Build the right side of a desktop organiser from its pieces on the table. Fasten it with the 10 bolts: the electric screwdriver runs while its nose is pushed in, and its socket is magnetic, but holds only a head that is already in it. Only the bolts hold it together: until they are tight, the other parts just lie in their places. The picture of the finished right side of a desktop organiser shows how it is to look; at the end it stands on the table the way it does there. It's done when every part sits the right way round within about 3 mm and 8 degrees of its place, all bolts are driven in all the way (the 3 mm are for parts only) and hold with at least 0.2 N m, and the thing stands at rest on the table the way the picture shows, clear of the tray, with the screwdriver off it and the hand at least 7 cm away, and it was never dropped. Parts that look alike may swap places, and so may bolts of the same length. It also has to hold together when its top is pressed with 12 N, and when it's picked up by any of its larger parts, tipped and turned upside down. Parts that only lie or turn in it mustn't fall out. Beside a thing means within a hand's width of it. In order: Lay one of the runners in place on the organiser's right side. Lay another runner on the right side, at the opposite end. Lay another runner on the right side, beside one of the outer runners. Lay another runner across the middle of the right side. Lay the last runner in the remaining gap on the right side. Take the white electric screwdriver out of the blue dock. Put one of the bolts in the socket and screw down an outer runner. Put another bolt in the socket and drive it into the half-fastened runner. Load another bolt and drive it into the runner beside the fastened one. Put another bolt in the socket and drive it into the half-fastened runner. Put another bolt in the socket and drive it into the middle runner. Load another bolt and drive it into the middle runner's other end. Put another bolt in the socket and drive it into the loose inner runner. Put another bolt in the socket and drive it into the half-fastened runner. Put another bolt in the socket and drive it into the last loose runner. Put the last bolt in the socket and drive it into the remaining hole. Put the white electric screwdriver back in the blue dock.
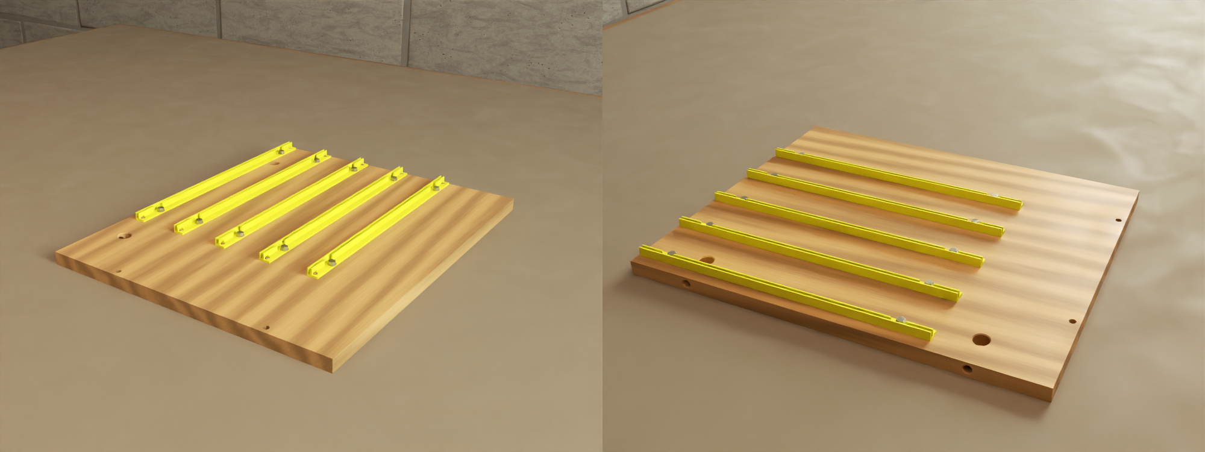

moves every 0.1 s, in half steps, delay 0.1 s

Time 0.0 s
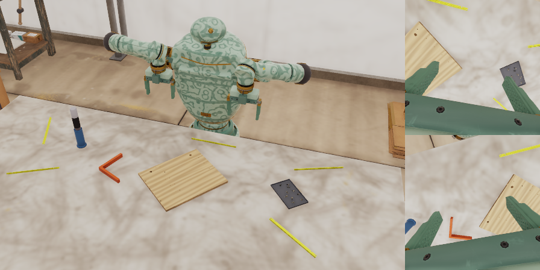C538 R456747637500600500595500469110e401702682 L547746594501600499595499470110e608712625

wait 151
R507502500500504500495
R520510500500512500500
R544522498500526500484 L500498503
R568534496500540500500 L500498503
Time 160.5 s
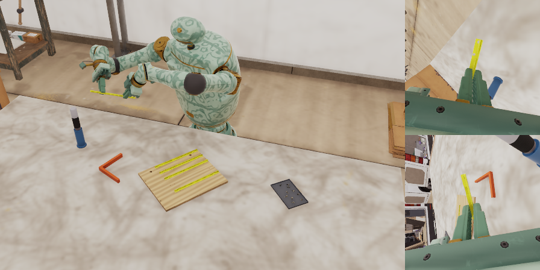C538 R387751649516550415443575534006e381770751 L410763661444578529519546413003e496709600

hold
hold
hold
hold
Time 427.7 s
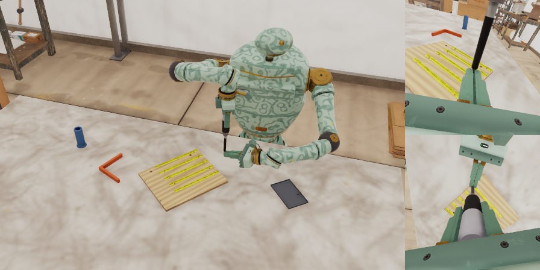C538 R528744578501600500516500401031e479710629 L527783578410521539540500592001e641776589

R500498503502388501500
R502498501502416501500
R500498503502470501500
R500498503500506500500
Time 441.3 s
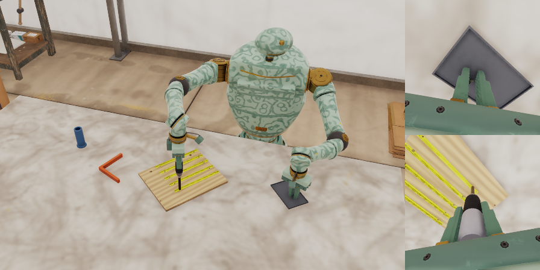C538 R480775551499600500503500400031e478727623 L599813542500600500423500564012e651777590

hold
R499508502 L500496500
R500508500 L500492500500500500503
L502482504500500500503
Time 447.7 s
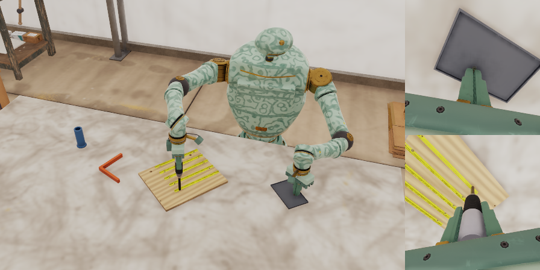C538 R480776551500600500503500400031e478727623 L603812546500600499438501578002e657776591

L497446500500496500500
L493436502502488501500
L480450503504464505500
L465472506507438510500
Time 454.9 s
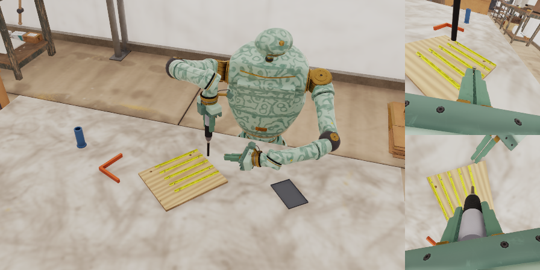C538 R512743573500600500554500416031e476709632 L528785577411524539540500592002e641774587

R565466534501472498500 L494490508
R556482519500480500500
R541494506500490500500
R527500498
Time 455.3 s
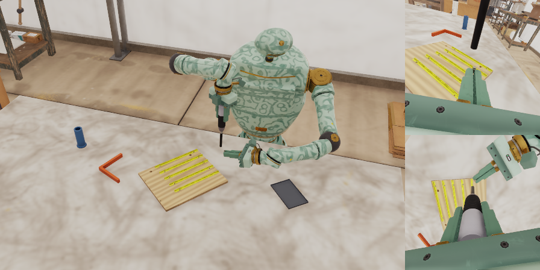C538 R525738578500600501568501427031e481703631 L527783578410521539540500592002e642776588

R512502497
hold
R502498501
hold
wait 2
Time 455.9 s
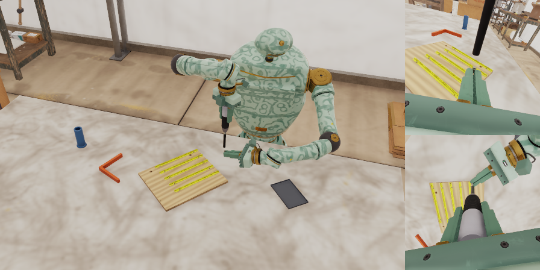C538 R527738578500600501568500427031e482704630 L527783578410521539540500592002e642776588

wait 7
R500502503
R504512505
R505522506
R504522505
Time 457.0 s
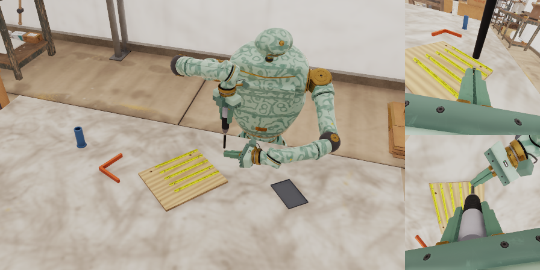C538 R527740578500600501568500427031e481705630 L527783578410521539540500592002e642776588

R502514504
R500508503
R500504503
R502502501 L502498501
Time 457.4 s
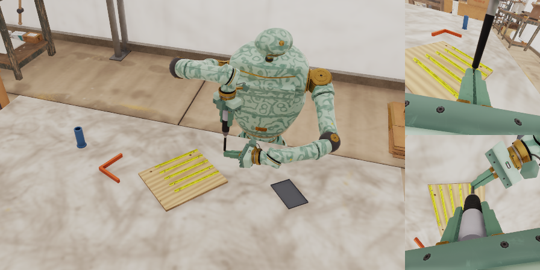C538 R528744578500600501568500427031e480707630 L527783578410521539540500592002e642776588

R502500501
hold
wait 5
L499496502502500501500
hold
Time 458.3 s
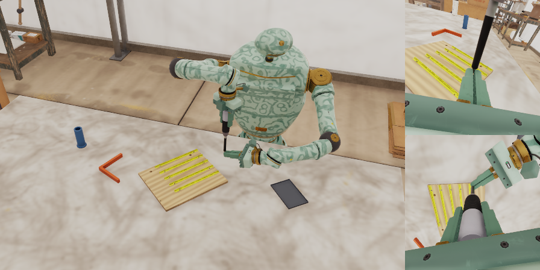C538 R528744578500600501568500427031e480707630 L527783578410521539540500592002e642775588

hold
R500500503500502500500
R500500503500538500500
R500498503501582498500
R502498501501608498500e497520490
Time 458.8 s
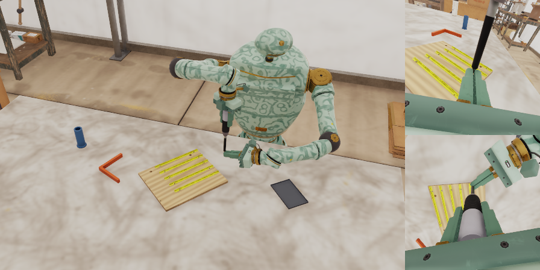C538 R528744578500600500561500421031e480707629 L527783578410521539540500592001e642776588

R502498501500610500500
R502500501500570500500
R500498503501518498500
R500496503501526498500 L502500501
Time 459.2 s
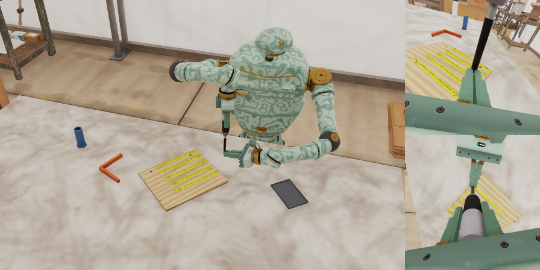C538 R528744578500600500497500400031e479711628 L527783578410521539540500592002e642775588

R500496503501574498500
R502496501502606501500
R502496501502610501500e503518490
R500498503500568500500 Le500496497
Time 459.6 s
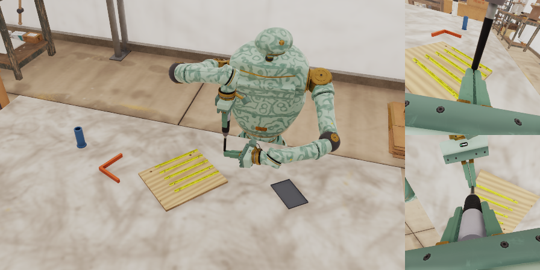C538 R528744578500600500455500411031e479712627 L527783578410520539540500592002e642775589

R500500503501514498500
R501494506501488498500
hold
R500498500 L500500497500500500500
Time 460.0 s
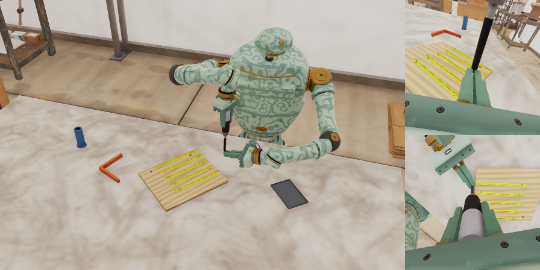C538 R528744578500600500434500425031e479714627 L527783579410521539540500592002e642775588

R500494500 L500498500
hold
R502494504
L500500500
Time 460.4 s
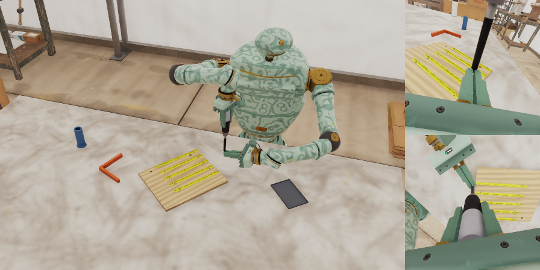C538 R528744578501600500435500424031e479713627 L527783579410520539540500592002e642775588

hold
hold
hold
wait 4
L502500501500500500514
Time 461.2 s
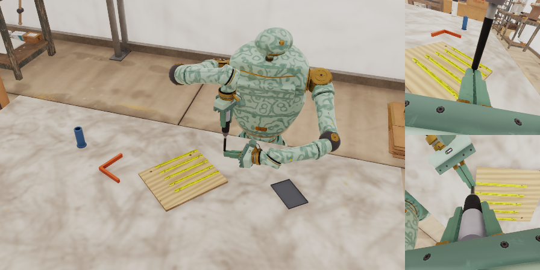C538 R528744578500600500435500424031e479713627 L527783578410520539540500592002e642775588

L500500500498500499508
hold
L500498503500500500500
hold
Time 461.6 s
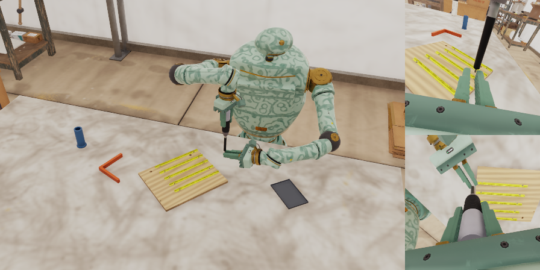C538 R528744578501600501435501424031e479713627 L527783578410521539540500592009e642775588

hold
hold
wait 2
R502494501 L504494501
R502490501 L512490497
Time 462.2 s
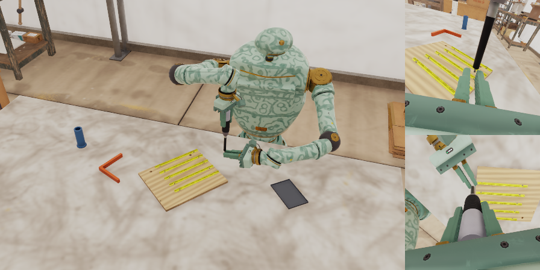C538 R528744578501600501435501424031e479713627 L527783578410521539540500592009e642775588

R499490502 L526480492
R496492502499500502500 L541468486
R487512498 L543466482e530496500
R475544494 L535474486
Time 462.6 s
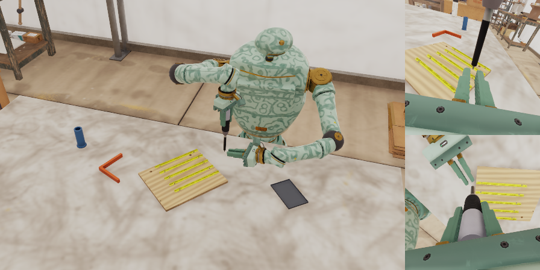C538 R527743578500600500435500424031e479713627 L534778576410521539540500592009e648773588

R464570491 L520486493
R460580490
R468576493
R478566496e480552503
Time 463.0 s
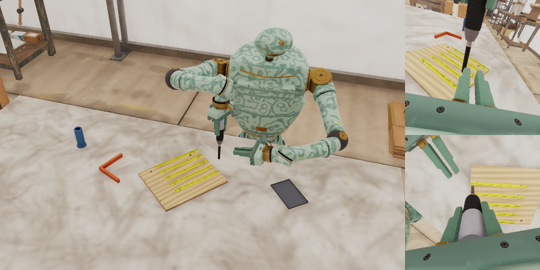C538 R520758576500600500435500424031e473723628 L537776574410521539540500592009e650773588

R488550499
R494532501
R499514502
hold
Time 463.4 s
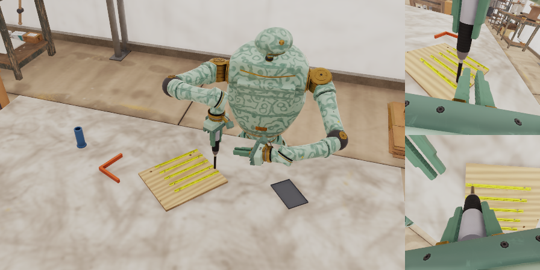C538 R517768575500600500435500424031e471730628 L537776574410521539540500592009e649773588

R502498501
hold
hold
hold
hold
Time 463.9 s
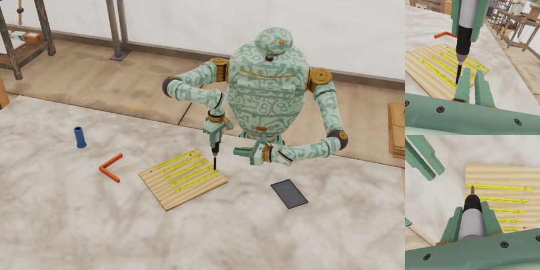C538 R518768575500600500435500424031e471730628 L537776574410521539540500592009e649773588

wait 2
R502500501
R503508500
R503512500
R500512500
R500510500
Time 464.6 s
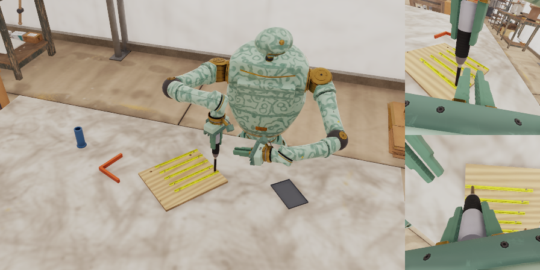C538 R518771575500600500435500424031e471731628 L537776574410521539540500592009e649773588

R502506501
R502504501
hold
R500500503
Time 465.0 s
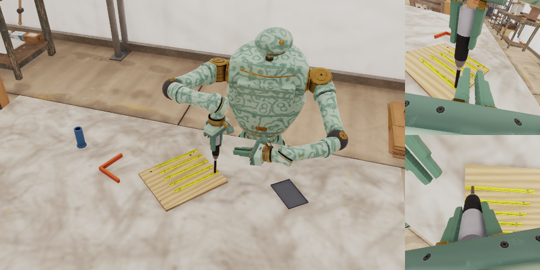C538 R518773575500600500435500424031e471732628 L537776574410521539540500592009e649773588

R500500503
R502500501
hold
hold
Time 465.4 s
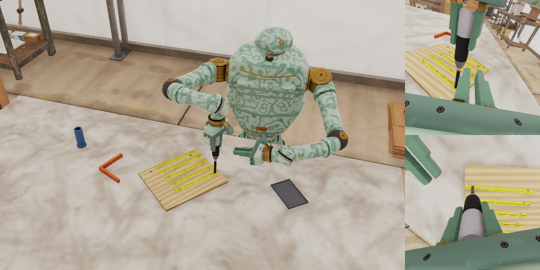C538 R518773575500600500435500424031e471733628 L537776574410521539540500592009e649773588

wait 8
R499498502
hold
R500500503
R500500503
R500502503
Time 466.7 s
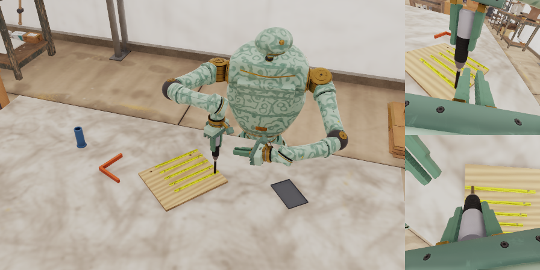C538 R518774575500600500435500424031e471733628 L537776574410521539540500592009e649773588

R500502503
hold
hold
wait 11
L500500500498500499490
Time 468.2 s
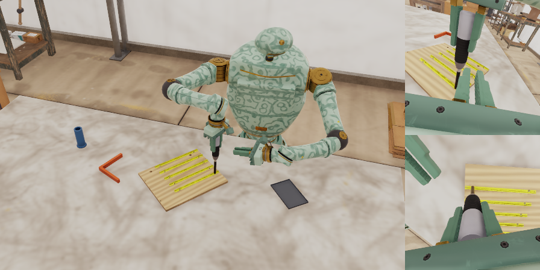C538 R518774575500600500435500424031e471733628 L537776574410521539540500592009e649773588

R500500503 L492512497498500493500
R500502503 L482530491494500485500
R502506501 L470554483488500473500
R500508500 L461574476483500462500
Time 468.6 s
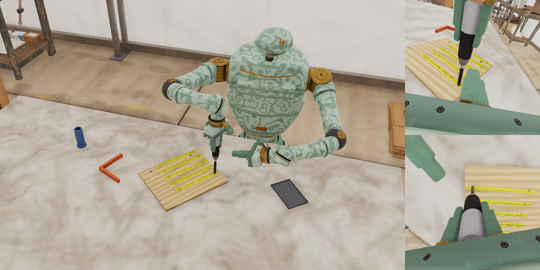C538 R518774575500600500435500424031e470734628 L534782572413532538540500592000e645770586

R500508500501500498500 L458584473484500458500
R499508502 L459582474483500460500
L472570481487500470500
L484558488492500481500
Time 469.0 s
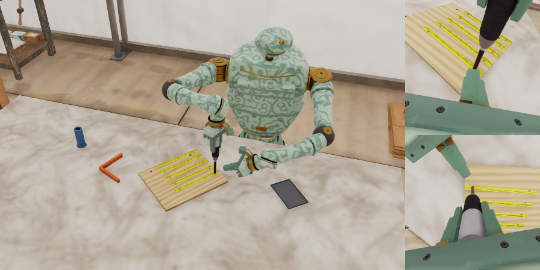C538 R518775575500600500435500424031e470734628 L526797568424555534541500591000e633765585

R502506501 L492548494
L497538498
L500528500
R502506501 L502518501
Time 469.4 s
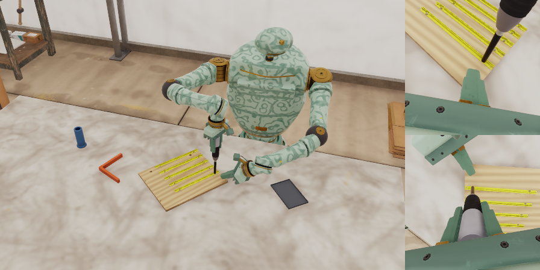C538 R518775575500600500435500424031e470734628 L525807567427560533541499591000e626767587

L500512500
L500510500
R500508500 L500506500
L500506500
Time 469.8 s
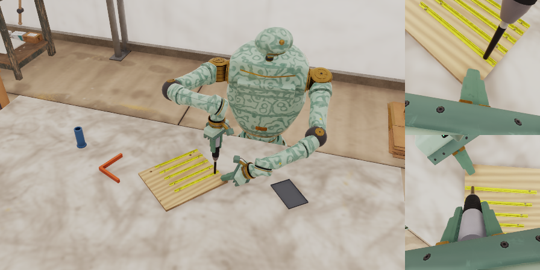C538 R518775575500600500435500424031e470734628 L525809566427560533541499591000e625768587

hold
hold
L502508501
hold
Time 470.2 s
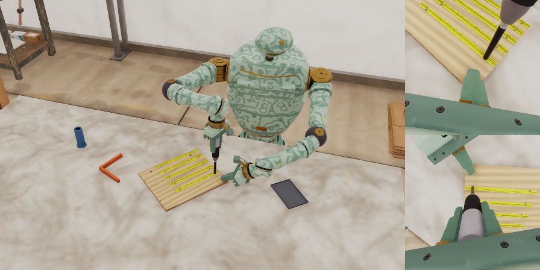C538 R518775575500600500435500424031e470734628 L525809566427560533541499591000e625768587

R502508501
hold
hold
hold
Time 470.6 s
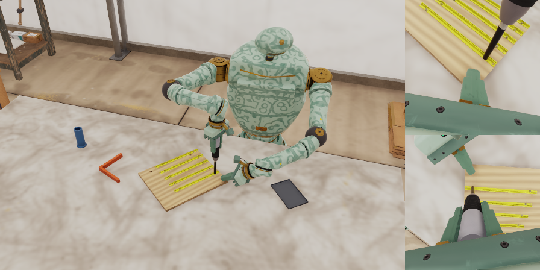C538 R518776575500600500435500424031e470734628 L525809566427560533541500591000e626768587

R500508500
hold
hold
hold
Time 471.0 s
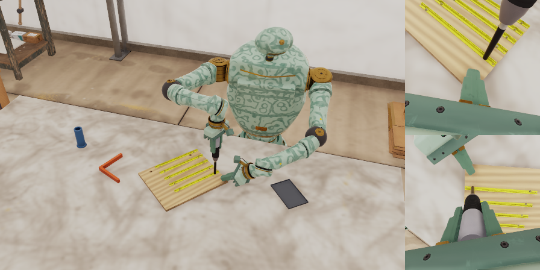C538 R518776575500600500435500424031e470734628 L525809566427560533541500591000e626768587

hold
hold
hold
hold
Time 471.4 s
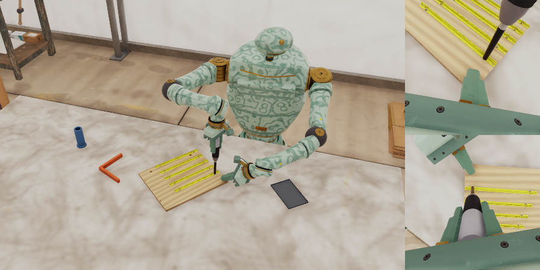C538 R518776575500600500436500423031e470735628 L525809566427560533541500591000e626768587

hold
hold
hold
hold
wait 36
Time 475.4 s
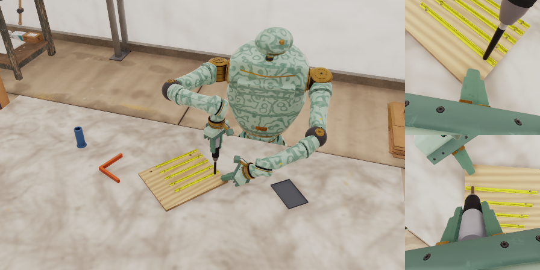C538 R518776575500600500435500424031e470735628 L525809566427560533541500591000e626768587

hold
hold
hold
hold
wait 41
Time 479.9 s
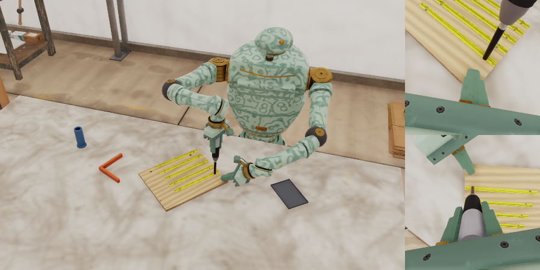C538 R518776575500600500435500424031e470735628 L525809566427560533541500591000e626768587

hold
R500504500
R500502500
R500498500
R500494500
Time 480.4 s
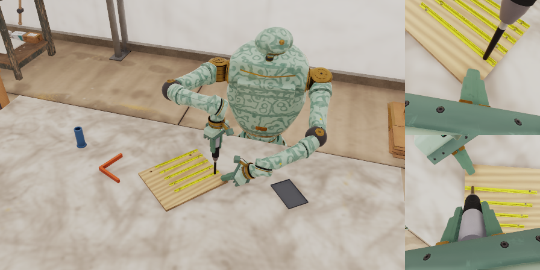C538 R518775575500600500435500424031e470734628 L525809566427560533541500591000e626768587

R502492501
R502486501
R500470503
R500452503 L502506501498500499514
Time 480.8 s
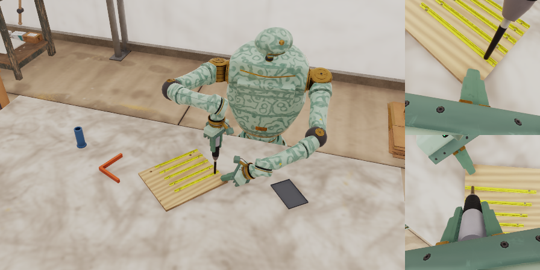C538 R518772575501600500435501424031e471732628 L525809566427560533541500591000e626768587

R500432500 L500500503498500499507
R501416498 L502492501498500499528
R502404501 L508474503496502499500
R502404501 L519456504490504500500
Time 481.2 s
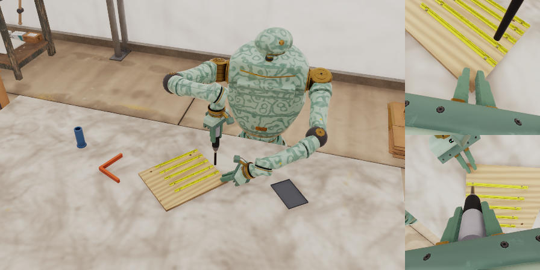C538 R518759575501600501435501424031e472725628 L525808566427560532541500591026e626768587

R500424503 L544450508477510500500
R502450501 L566450509464518501500
R500476500 L583452512457524500500
L592454517453528500500
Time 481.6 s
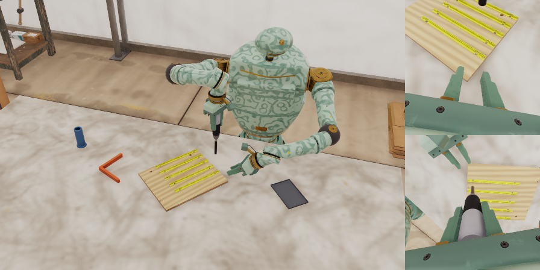C538 R518745575501600500435501424031e476713629 L538797568430567525550521584030e643761583

L596456519451530498500
L597456518452532497500
L598454516454532495500
L596454515453534492500
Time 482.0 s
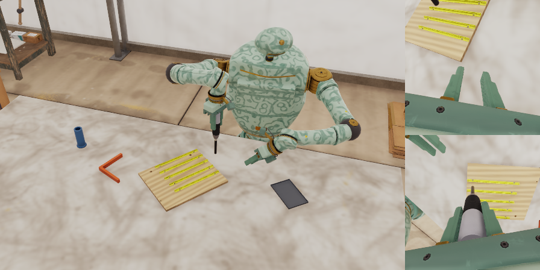C538 R518745575501600500435501424031e476714629 L555789571434574516564544563030e658755584

L596454515454534491500
L596454515454536491500
L599454514456536489500
L601452516457538488500
